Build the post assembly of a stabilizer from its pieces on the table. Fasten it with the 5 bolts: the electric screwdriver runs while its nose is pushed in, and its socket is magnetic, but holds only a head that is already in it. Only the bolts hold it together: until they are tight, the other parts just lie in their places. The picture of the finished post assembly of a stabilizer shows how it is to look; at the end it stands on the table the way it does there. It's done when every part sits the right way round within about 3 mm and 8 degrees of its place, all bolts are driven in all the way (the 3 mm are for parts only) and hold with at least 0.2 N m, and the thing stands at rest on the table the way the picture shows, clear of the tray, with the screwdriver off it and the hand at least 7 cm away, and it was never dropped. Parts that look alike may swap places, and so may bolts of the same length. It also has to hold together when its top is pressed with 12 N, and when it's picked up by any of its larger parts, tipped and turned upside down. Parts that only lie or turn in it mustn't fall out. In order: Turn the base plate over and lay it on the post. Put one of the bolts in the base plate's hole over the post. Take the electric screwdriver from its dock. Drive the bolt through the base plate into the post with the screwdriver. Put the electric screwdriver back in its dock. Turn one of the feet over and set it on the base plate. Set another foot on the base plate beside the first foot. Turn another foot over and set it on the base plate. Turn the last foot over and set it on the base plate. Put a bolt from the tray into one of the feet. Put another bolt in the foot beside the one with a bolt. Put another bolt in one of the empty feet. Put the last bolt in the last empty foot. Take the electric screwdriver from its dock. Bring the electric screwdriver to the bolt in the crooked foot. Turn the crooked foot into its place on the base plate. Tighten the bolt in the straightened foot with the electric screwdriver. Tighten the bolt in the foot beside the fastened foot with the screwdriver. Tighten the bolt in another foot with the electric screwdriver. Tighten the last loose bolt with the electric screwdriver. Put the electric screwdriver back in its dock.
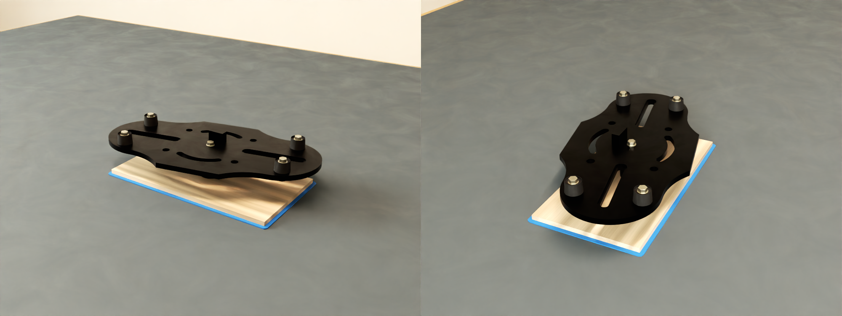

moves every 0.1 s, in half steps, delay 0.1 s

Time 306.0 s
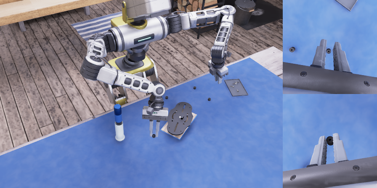C543 R516743449495585447400500509014e455664469 L607744542522597511543500410015e618674602

R560524574462486502500
R559528575463486500500
R559530575463486500500e619534540
R550530566466488500500
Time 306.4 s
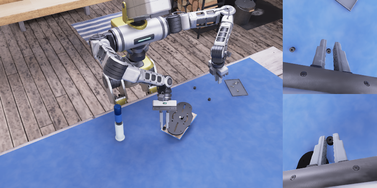C543 R531750466502564424400500498014e479669475 L607744542522597510543500410015e618674602

R541532554473490499500
R523532533485494499500
R508528515493496501500
R501518503
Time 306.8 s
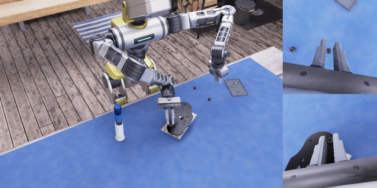C543 R535755472505556417400500494014e491677481 L607744542522597511543500410015e618674602

R500508500500500500500
R500500500
hold
hold
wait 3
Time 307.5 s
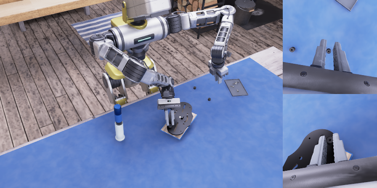C543 R535756472505556417400500494014e492677481 L607744542522597511543500410015e618674602

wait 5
R500502500
R500506500
R497512501
R496514500
R498512499
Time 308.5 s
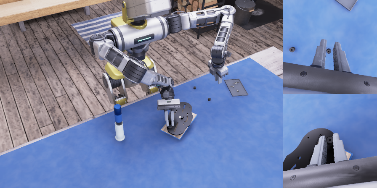C543 R534758472505556417400500494014e492679481 L607744542522597511543500410015e618674602

R498508499
Re496510498
R497504501 Le498494499
hold
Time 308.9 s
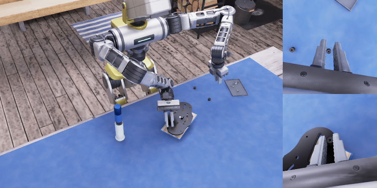C543 R534759472505556417400500494014e492680481 L607744542522597510543500410015e618674602

hold
hold
hold
hold
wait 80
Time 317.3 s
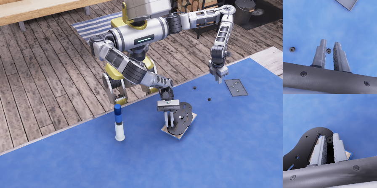C543 R534759472505556417400500494014e492680481 L607744542522597510543500410015e618673602

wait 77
R500504500502500501514
R500504500502500501510
R500502500500500500500
hold
R500500500 L498502499500500500505
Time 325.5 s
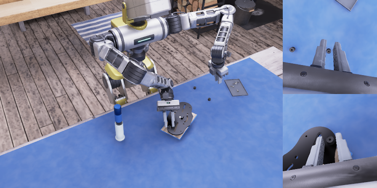C543 R534759473505556417400500494024e492680481 L607744542522597510543500410015e618673602

R500488500 L490516490496500507500
R498474499 L477536479492500514508
R496454500502502501500 L466554470490500522500
R489440499504502500500 L459566466488500526504
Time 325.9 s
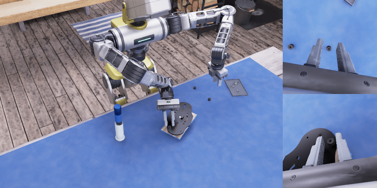C543 R534756473505556417400500494024e490676480 L604749539515599507543500410028e618675599

R481422497509504500500 L463566471488500523500
R471408495512508500500 L475558479491500516500
R466400495513508500500 L488544489495500509500e502524492
R466400495515508501500 L495530497
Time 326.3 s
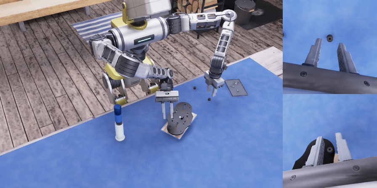C543 R529738472502562421400501498024e479663477 L597762533501600501543500410032e619679595

R463402496518510501500 L500514500
R459404496521512500500e424442493
R447412494523514499500 L500500500e501500503
R436422492529516497500
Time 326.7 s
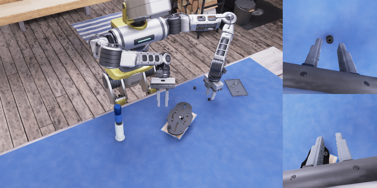C543 R521717471497572431400501505024e461651475 L597764533500600500543500410032e619680595

R418444492536520497500
R405460491541524495505
R398482490545524493500
R398496490547526489510
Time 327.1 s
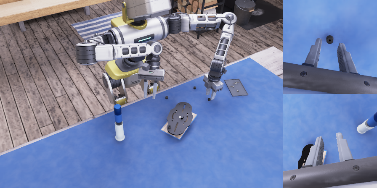C543 R502706470491588454402501520029e435652474 L597765533500600500543500410032e619681595

R399506488545526488500
R403508486543526487516e384546528
R411512488539522487500
R425516491532518488503
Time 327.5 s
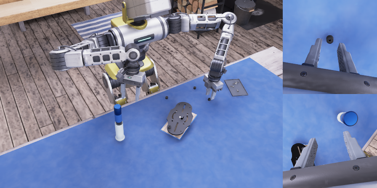C543 R481707467495599486407501537055e410662479 L597765533500600500543500410032e619681595

R451520494521512491500
R474522497509506496500
R489516499503504499500
hold
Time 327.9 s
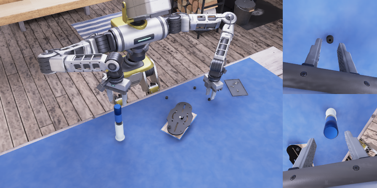C543 R472711466501600500410501544058e402668483 L597765533500600500544500410032e619681595

hold
hold
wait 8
L500506500500500500494
L502520501
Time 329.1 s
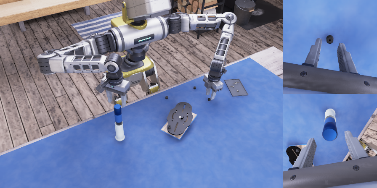C543 R472711466501600500411501545058e402668483 L597765533500600500543500410032e619681595

L502532501
L502530501
L499520502
hold
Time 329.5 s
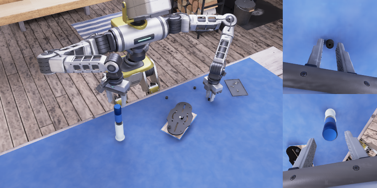C543 R472711466501600500411501545058e402668483 L597770534500600500544500410026e619683594

L500504500500500500503
L500502500499500502474
L500500500
L500498500500500500500
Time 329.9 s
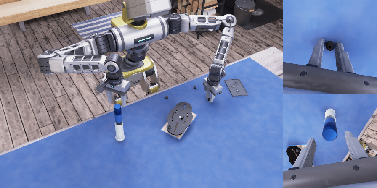C543 R472711466501600500411501545058e402668483 L597771534500600500544500410015e619683594

hold
L500500500
hold
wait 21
L500490500
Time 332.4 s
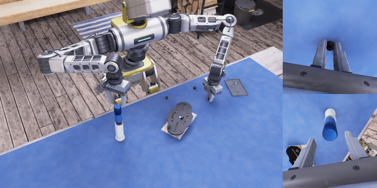C543 R472711466501600500411501545058e402668483 L597771534500600500543500410015e619683594

L500478500
L494464494
L486456483
L473450465
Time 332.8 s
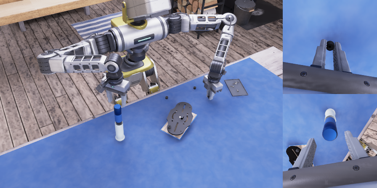C543 R472711466501600500411501545058e402668483 L595763531500600500544500410015e619681594

L461448447e497474443
L450452432
L445458425
L445470422
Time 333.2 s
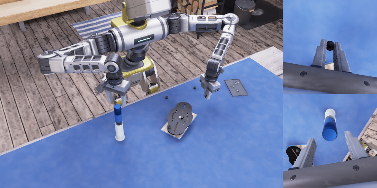C543 R472711466501600500411501545058e402668483 L586754519500600500543500410015e617676579

L444480424
L440490422e467492409
L439496419
L439500416
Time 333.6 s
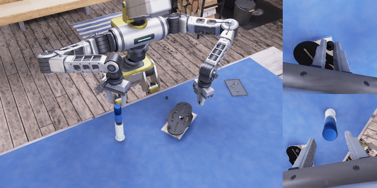C543 R472711466501600499411501545058e402667483 L573751502500600500543500410015e610675560

L438500418
L439500419e442504423
Re502500501 L441502420
L443504421
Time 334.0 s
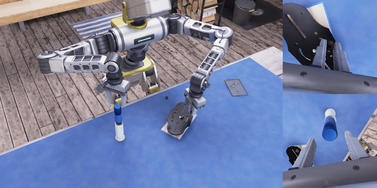C543 R472711466501600500411501545058e402668483 L559751482500600501543500410015e598676542

L443508421
L448518428
L457522440
L474524463
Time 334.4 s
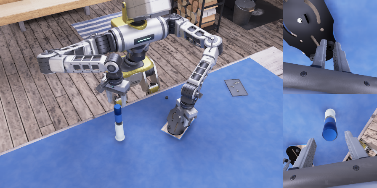C543 R472711466501600500411501545058e402667483 L548755468500600501543501410015e583681530

L489524483
L498518495
hold
hold
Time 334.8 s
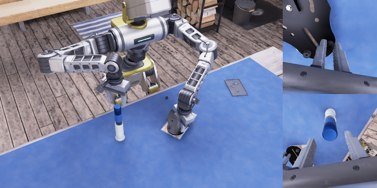C543 R472711466501600500411501545058e402667483 L548758467500600500543500410015e580684529

hold
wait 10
L500508500
L498514499
L498514499
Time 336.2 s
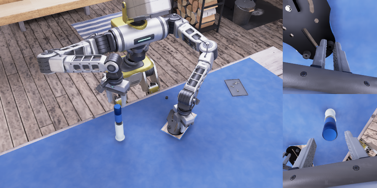C543 R472711466501600500411501545058e402667483 L548760467500600500544500410015e580685529

L500510500
L500508500
L500506500
hold
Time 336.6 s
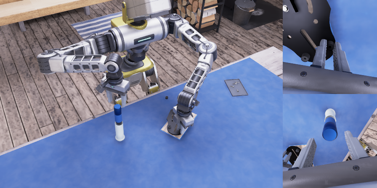C543 R472711466501600500411501545058e402667483 L548761467500600500543500410015e580686528

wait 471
L500502500500500500514
L500502500500500500509
hold
hold
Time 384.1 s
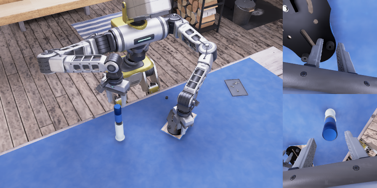C543 R472711466501600500411501545058e402667483 L548761467500600500543500410024e580686528

L500494500
L500482500
L504470502500504500500
L507464508500516500500
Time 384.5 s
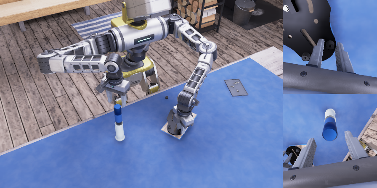C543 R472711466501600500411501545058e402667483 L548759467500600500543500410024e581684529

L511468513501530498500
L516480520502544496500e518478512
L518490526500554496500
L519494528500556496500
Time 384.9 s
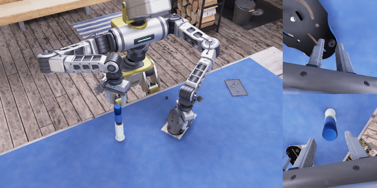C543 R472712466501600500411501545058e402668483 L550753471502600500519500402024e585680532

L517496527502556496500
L517498527502556496500
L520496527499558497500e527488522
L519494528497558496500
